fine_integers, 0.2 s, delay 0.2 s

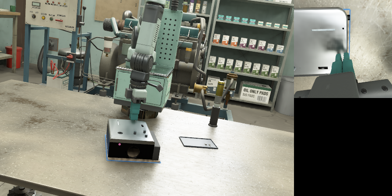R 360 44 97, -1 -2 -100, -87 -50 2, 6. Camera 1536 284 501, -95 -16 -26, -20 97 14
36023,4407,9724,27016,-15632,29,582

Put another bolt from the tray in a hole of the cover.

36022,4408,9525,27025,-15643,20,0
